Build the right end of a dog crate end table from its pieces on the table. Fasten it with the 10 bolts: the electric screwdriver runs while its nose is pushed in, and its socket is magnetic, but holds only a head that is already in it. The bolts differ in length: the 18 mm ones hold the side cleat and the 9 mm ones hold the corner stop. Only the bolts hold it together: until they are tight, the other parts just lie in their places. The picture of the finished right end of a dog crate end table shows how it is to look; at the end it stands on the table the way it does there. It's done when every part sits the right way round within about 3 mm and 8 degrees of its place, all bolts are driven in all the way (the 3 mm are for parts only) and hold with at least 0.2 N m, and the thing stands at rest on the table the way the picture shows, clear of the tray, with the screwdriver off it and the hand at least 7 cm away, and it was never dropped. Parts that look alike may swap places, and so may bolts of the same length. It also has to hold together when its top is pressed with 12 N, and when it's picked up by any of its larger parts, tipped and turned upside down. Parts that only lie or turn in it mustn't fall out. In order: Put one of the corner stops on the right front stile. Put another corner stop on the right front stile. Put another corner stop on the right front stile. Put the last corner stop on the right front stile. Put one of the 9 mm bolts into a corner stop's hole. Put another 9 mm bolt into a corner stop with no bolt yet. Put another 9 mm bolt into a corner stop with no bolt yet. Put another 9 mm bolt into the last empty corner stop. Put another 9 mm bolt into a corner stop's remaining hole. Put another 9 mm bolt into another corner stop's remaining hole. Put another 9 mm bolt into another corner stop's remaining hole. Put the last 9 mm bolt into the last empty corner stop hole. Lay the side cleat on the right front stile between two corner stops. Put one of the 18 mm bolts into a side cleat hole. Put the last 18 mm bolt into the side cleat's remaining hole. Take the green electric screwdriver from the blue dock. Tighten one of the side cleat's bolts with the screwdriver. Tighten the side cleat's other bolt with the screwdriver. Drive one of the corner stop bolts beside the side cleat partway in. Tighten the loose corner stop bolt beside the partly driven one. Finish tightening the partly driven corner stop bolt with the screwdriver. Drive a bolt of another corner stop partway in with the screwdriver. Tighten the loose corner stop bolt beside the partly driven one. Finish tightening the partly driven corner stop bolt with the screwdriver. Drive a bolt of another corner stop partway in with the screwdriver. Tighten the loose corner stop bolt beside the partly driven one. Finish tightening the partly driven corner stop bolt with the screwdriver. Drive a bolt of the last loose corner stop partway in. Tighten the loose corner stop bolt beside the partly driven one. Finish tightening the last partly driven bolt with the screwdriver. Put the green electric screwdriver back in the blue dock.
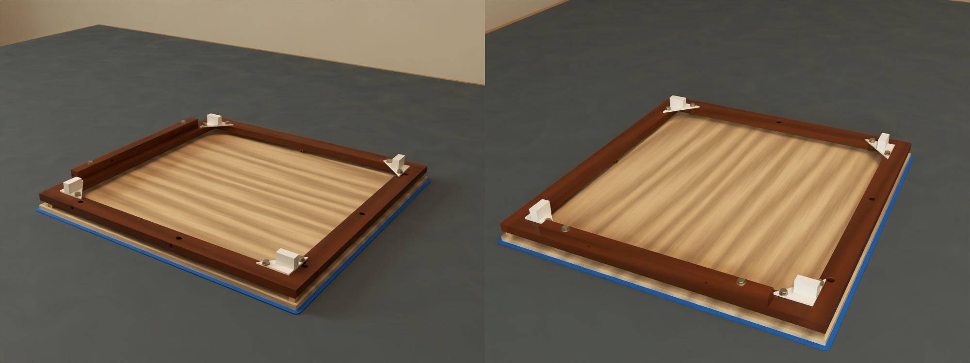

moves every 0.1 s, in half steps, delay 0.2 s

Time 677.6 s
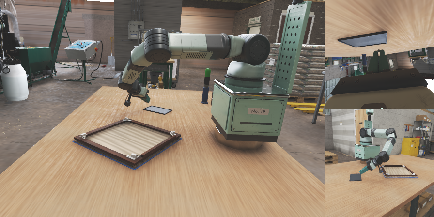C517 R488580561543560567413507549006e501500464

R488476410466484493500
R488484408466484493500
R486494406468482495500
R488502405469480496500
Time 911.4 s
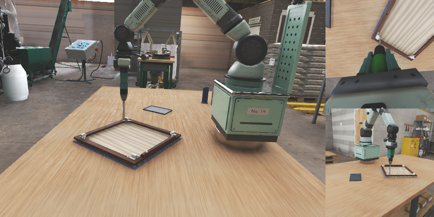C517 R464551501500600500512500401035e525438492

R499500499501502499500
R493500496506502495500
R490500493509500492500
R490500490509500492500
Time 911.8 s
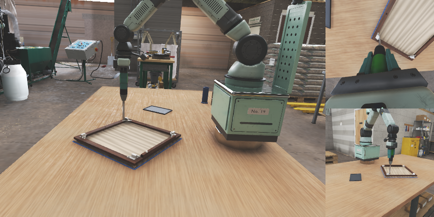C517 R463551500501600500512500401035e525439492

R489502488510500493500
R488502487512500492500
R489502488509500492500
R489500488509500492500
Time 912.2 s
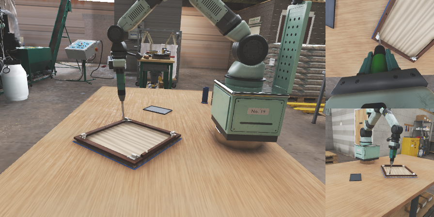C517 R461551498507600507512506401035e521442487

R489500488509498492500
R489502488509498492500
R490500490507500493500
hold
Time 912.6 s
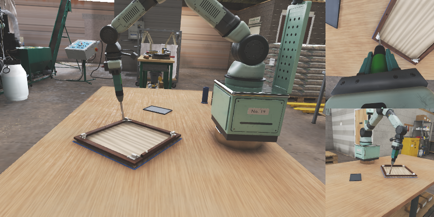C517 R459552495513598513513512402035e518446482

R499498499503500500500
R500500500
hold
hold
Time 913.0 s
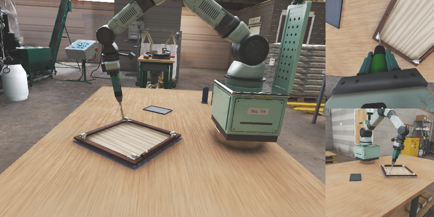C517 R458552494515597516513515402035e516448480

hold
hold
hold
hold
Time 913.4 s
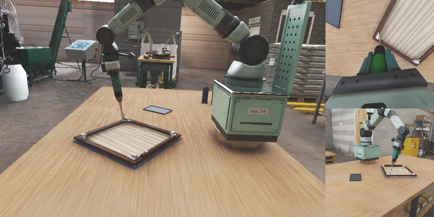C517 R458552494515597516513515402035e516448479

hold
hold
hold
hold
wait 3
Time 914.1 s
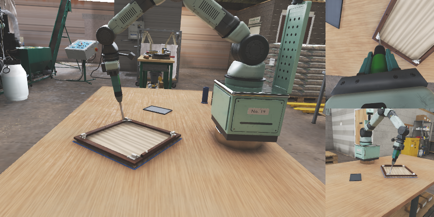C517 R458552494515597516513515402035e516448479

hold
hold
hold
R500500500500502500500
R500500500501512501500
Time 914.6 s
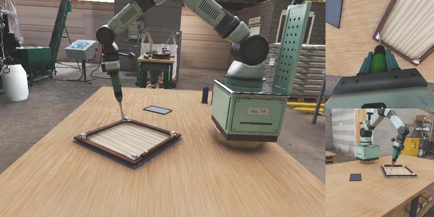C517 R458552494515597516513515402035e516448479

R500500500504524504500
R501500499505530506500
R501500499505532506500
R501498501505532506500
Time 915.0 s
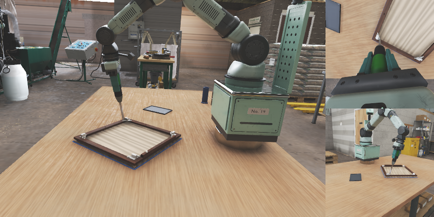C517 R458552494515598516501516401035e516448479

R501500501504528504500
R499500501503506500500
R497498500499482496500
R500498500495470494500
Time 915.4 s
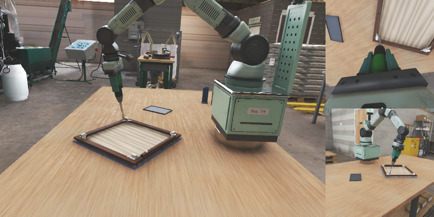C517 R458552494515598516480519404035e516448477

R500500500495468494500
R500500500496470496500
R501500499496468496500
R501500499495468494500
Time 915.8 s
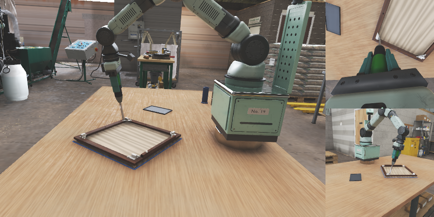C517 R458552494515597517501517401035e516449478

R500500500495470494500
R501500501495470494500
R501500501495470494500
R500500500495468494500
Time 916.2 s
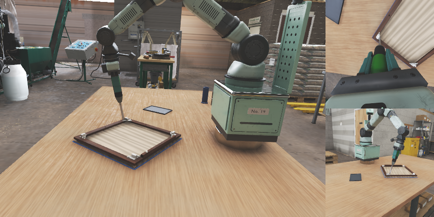C517 R458552494515597517523513403035e516448480

R500500500495470494500
R500500500496482496500
R500500500499494499500
hold
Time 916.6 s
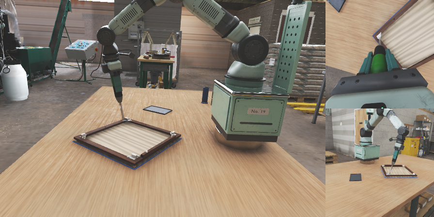C517 R458552494515598517547508412035e516448483

hold
hold
hold
hold
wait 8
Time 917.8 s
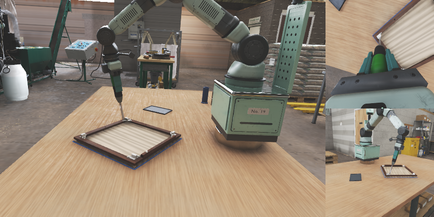C517 R458552494515597517547508412035e516448483

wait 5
R501500501500502500500
R504498504497510506500
R508498509494516508500
R511498512493518510500
R511500512493518510500
R511500512493518510500
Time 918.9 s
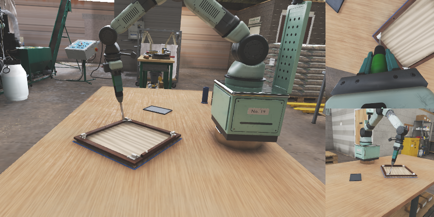C517 R459552495513598514541508409035e517446484

R512500513493520510500
R512500513493520510500
R512498513493520510500
R512500513491518508500
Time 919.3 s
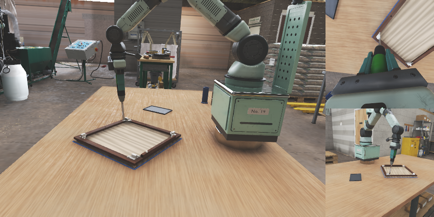C517 R461552498506600507528505404035e521442488

R511500512493516507500
R505500506496510504500
R501500501500504500500
hold
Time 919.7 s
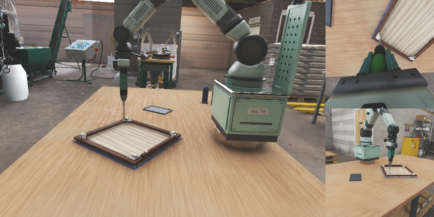C517 R464551501500600500514500401035e525439492

hold
R501498501
hold
hold
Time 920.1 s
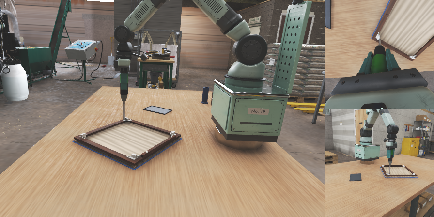C517 R464551501500600500512500401035e525439492

hold
hold
hold
hold
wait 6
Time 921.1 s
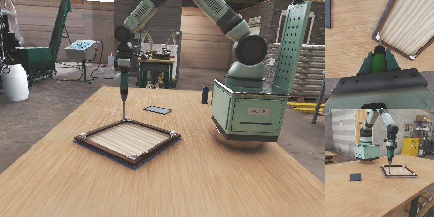C517 R464551501500600500512500401035e525439492

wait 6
R500500500
R500502500
R500504500
R500508500
R501508499
R501508499
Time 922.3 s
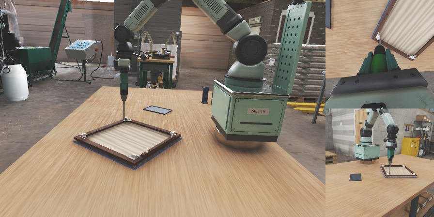C517 R464552501500600500512500401035e525439492

hold
hold
hold
hold
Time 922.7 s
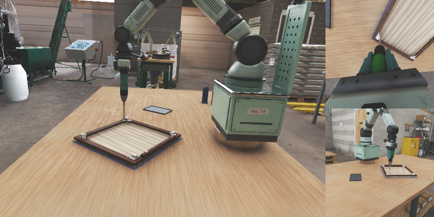C517 R464552501500600500512500401035e524439492

hold
hold
hold
hold
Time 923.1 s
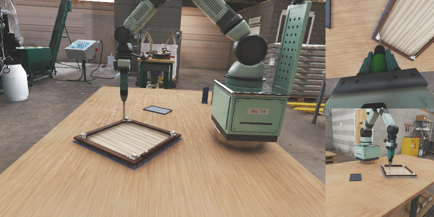C517 R464552501500600500512500401035e524439492

hold
hold
hold
hold
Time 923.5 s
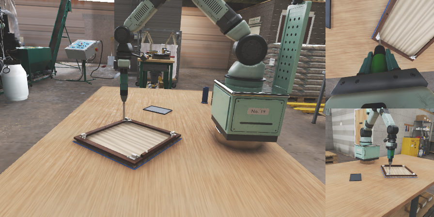C517 R464552501500600500512500401035e524439492

R501504501
R501502501
R500500500
R501500499
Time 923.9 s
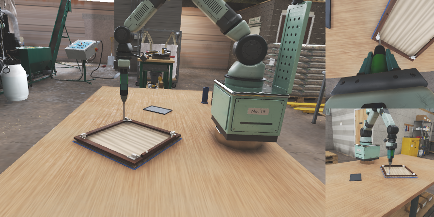C517 R464552501500600500512500401035e524439492

hold
hold
hold
hold
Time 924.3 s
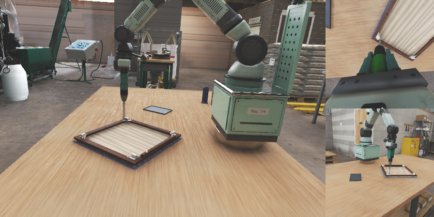C517 R464552501500600500512500401035e525439492

hold
hold
hold
hold
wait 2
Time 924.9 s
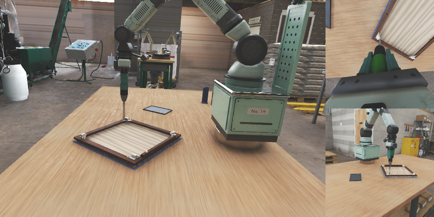C517 R464552501500600500512500401035e525439492

hold
hold
hold
hold
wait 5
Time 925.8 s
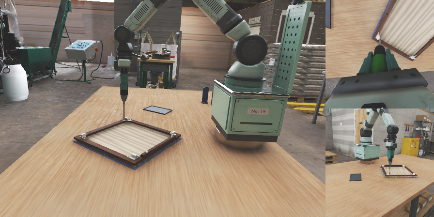C517 R464552501500600500512500401035e525439492

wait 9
R500498500
R500488500
R504478502
R514474503
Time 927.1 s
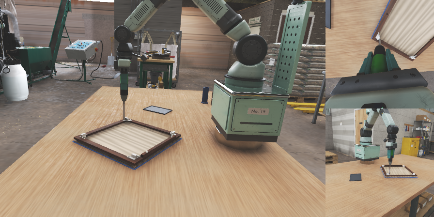C517 R464552501500600500512500401035e525439492

R520480506
R515488505
hold
hold
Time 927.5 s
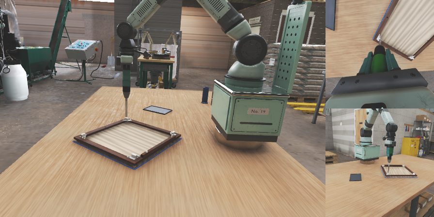C517 R467548502500600500512500401035e528436492

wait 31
R503498500
R516500499
R526504498
R518510499
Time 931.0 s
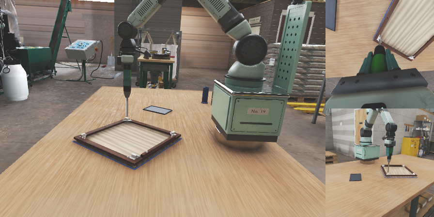C517 R468548502500600500512500401035e528435492

R508512500
hold
hold
hold
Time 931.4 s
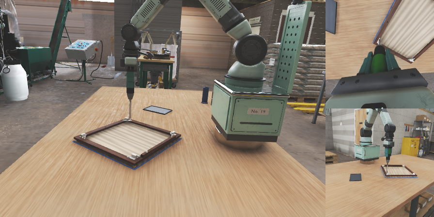C517 R471550501500600500512500401035e529434492

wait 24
R500500500
R500504500
R500506500
R500504500
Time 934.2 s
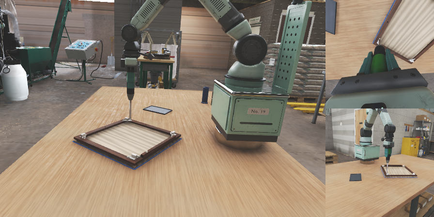C517 R471550502500600500512500401035e529434492

R500502500
R500502500
R500502503
R500500506
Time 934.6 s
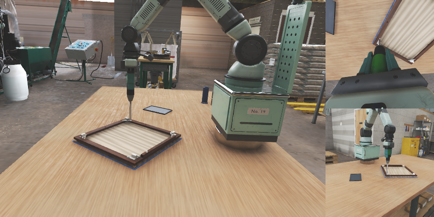C517 R471551501500600499512499401035e528435492

R500500508
R500500508
hold
R497500503
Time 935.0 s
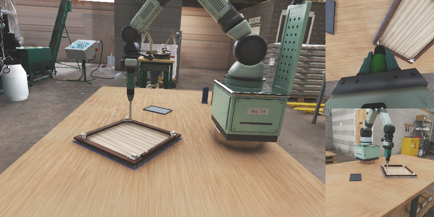C517 R471551502500600498512498401035e528435493

hold
R497500500
R500500497
hold
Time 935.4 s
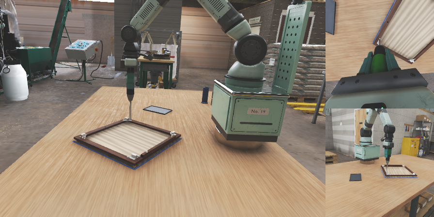C517 R471551502501600498512498401035e528435494

R503500500
R504498502
R506500503
R503500506
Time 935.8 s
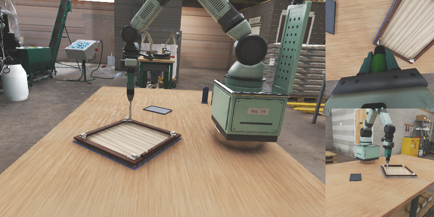C517 R471551502500600499512499401035e528435493

R500500506
R497500506
R497500500
hold
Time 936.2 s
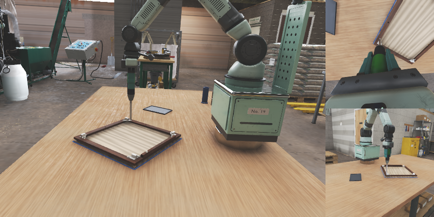C517 R472551503500600500512499401035e529435493

R497498497
R499500499
hold
hold
